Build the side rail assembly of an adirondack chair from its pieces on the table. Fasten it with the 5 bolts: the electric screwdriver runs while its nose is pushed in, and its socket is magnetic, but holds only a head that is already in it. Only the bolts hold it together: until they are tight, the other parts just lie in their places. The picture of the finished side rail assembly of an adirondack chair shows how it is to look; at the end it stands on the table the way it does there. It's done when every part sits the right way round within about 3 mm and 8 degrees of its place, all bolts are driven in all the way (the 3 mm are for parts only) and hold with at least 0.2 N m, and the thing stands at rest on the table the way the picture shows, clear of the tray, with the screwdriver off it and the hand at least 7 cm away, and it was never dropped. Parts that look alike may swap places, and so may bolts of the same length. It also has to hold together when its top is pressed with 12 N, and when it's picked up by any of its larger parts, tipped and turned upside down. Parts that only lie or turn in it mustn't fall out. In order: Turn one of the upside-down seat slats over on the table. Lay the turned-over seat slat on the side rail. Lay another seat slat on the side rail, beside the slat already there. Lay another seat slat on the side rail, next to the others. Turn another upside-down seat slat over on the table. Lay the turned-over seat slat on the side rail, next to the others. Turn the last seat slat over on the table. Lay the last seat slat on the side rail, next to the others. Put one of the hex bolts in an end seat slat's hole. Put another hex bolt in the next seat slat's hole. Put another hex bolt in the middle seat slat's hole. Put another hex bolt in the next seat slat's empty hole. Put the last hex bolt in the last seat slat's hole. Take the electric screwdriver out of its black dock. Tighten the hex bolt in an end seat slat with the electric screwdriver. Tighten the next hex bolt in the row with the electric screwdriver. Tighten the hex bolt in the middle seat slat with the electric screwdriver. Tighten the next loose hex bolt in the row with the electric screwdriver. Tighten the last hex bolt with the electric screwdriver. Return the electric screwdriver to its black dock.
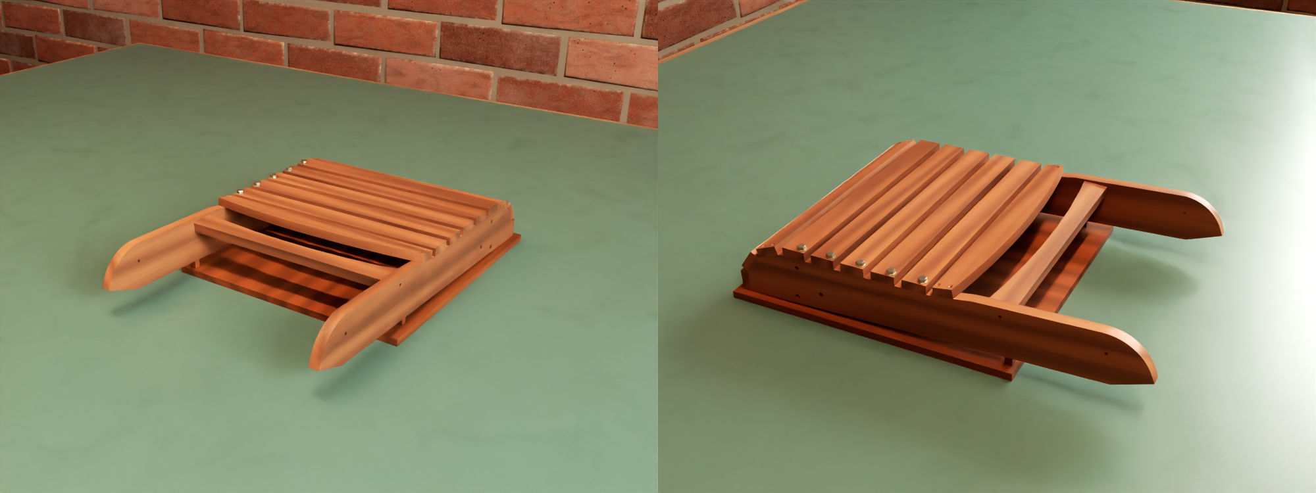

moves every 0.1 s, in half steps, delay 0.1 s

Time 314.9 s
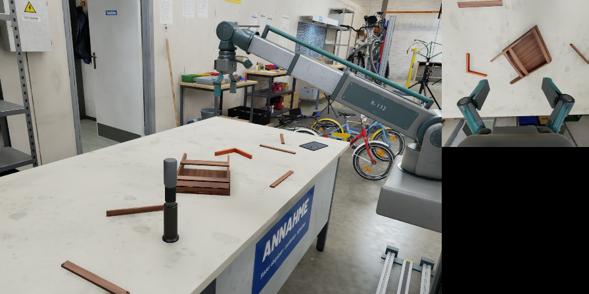C518 R506544558501600499445500417096e528496548

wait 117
R502500504500500500473
R517500522
R537500545500500497460
R560502571501500496465
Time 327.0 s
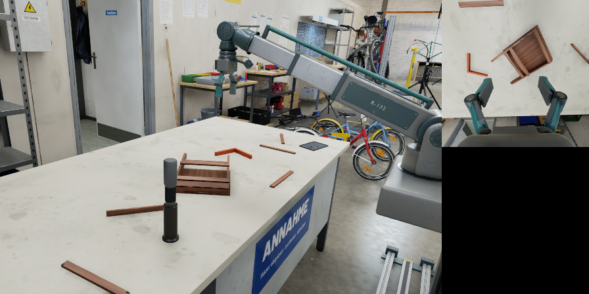C518 R508544561501600499445500417070e530497551

R578502591500502493467
R587500603
R591498608501502496490
R592498609502500497500
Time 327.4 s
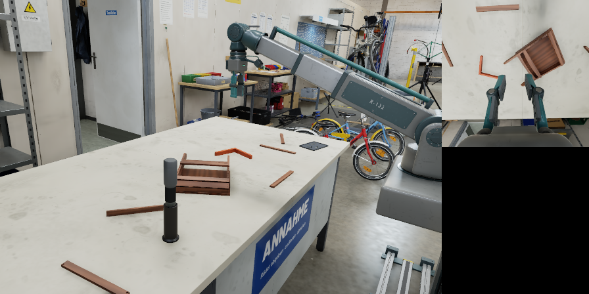C518 R522544576504600499444501417028e540497564

R591498610
R589498609502500497500
R588498611502500497500
R588500611502500497500
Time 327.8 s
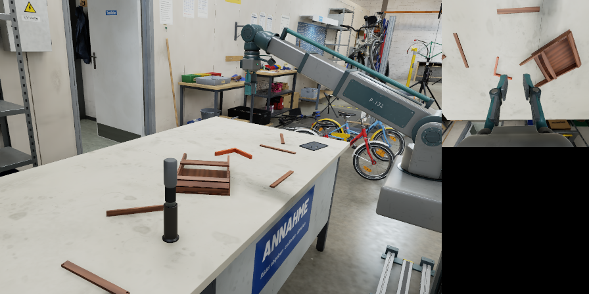C518 R537544594505600499444503417030e553496579

R588500611502500497500
R589504609502500494500
R591508608
R591520608497500493500
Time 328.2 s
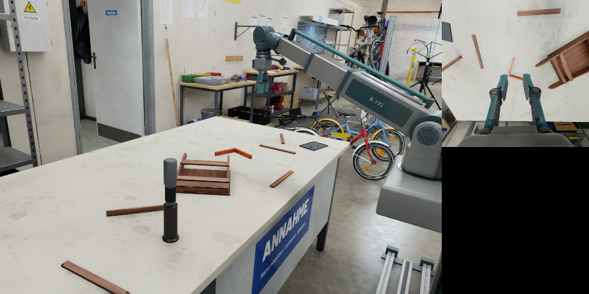C518 R552545612508600500444504417030e564497595

R590532605496500492500
R585548601494500491500
R580564595492500490500
R574576589490500490500
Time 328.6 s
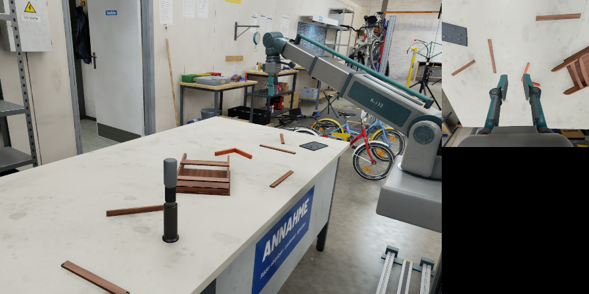C518 R566551629512599496444504417030e574503612

R571588584488500489500
R565598578489500492500
R560606571492500494500
R552614561495500497500
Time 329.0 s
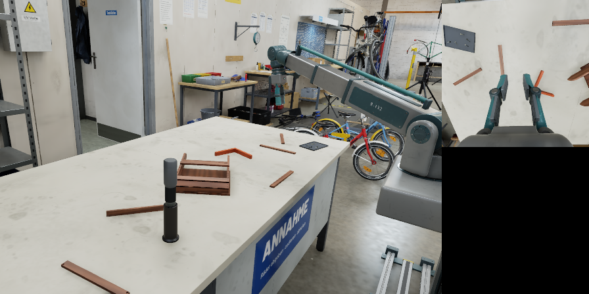C518 R577567643517598490444501417030e581517627

R547620555
R543624547498500499500
R537628541498500499500
R530632533
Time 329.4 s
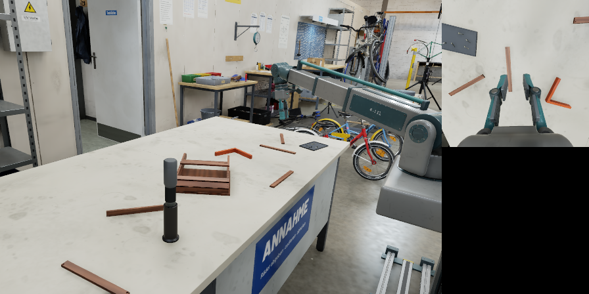C518 R584585650517598488444500417030e586530634

R522634528
R515628518
R509616511
R505596506
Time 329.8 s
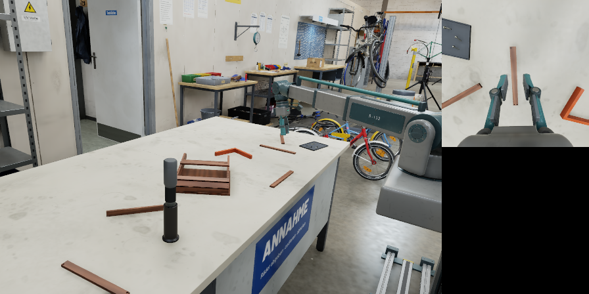C518 R587609655518598488444500417030e589554639

R502574504
R502546501
hold
hold
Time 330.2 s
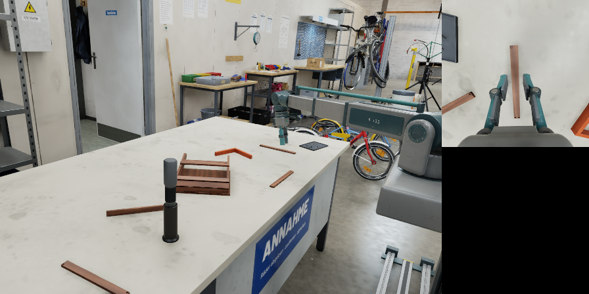C518 R588618655518598488444500417030e590562639

hold
hold
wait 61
R497492500
R496474502498500499500
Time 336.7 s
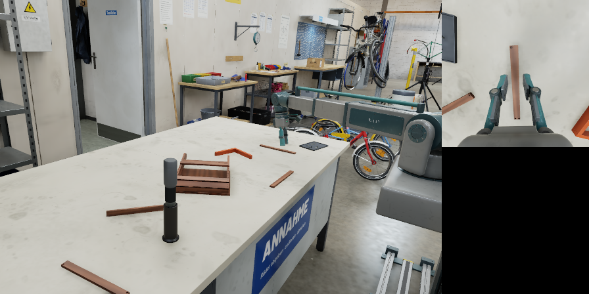C518 R588618655518598488444500417030e590562639

R479466512498500496500
R454470531494500491500
R424482552490500486500
R401492567488500482500
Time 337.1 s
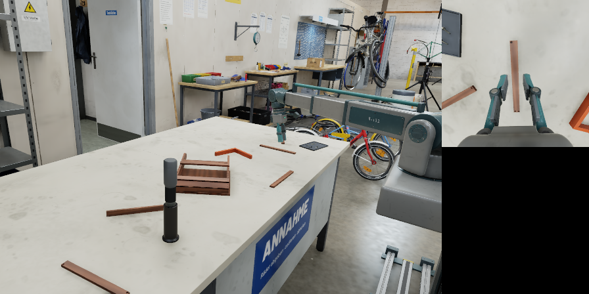C518 R582613659522597485444500417030e582558645

R394508570487500481500
R402532563490500483500
R425552547492500487500
R456562528
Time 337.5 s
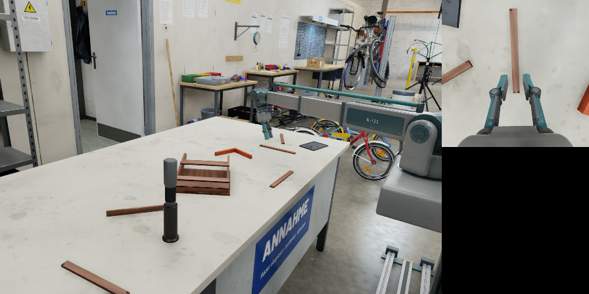C518 R566617670531593479444500417030e562563660

R482554512498500499500
R495540504503500502500
R500526500
R500516500
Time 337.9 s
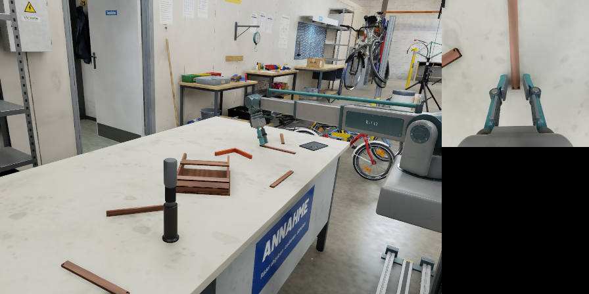C518 R563625671531593479444500417030e560570661

R500510500
hold
hold
R500500500499500502497
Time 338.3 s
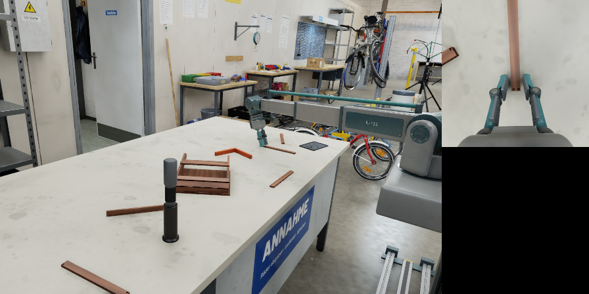C518 R563626671531593480444501417030e560571661

hold
hold
hold
R498500499500500500496
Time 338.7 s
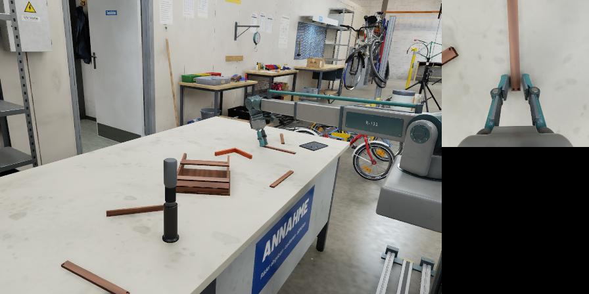C518 R563626671530593479444500417027e560571661

hold
R500500500500500500488
hold
hold
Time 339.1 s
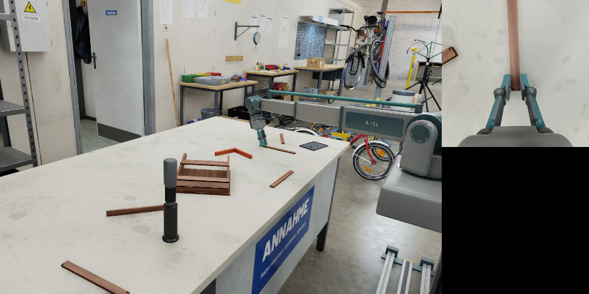C518 R563626671530593479444500417018e560571661

R500500500
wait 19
R500492500
R500476500500500497500
R493452493502498501500
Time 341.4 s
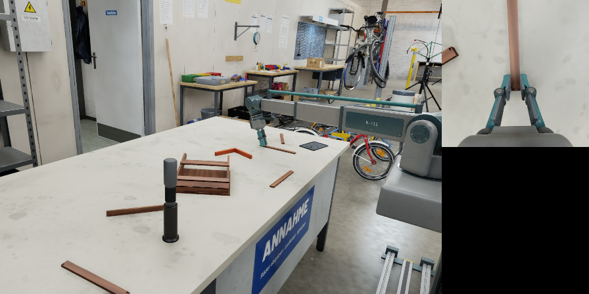C518 R563625671531593479444500417017e560570661

R481426482506494509500
R471412465512490518500
R465410453516488526500
R463416445519486533500
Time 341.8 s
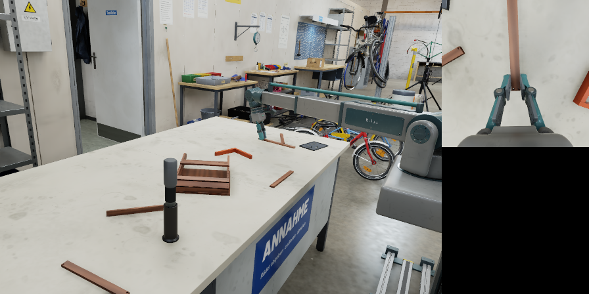C518 R560614668526595484447500415017e559561657

R463422442519484535500
R466426437520484538500
R469430437518484540500
R474434433518484540500
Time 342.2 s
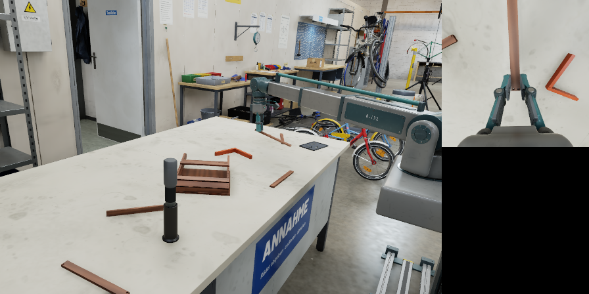C518 R554601658507600496455500411017e564547641

R478436433517484541500
R482440431516484540500
R488444430514484542500
R492450431514482542500
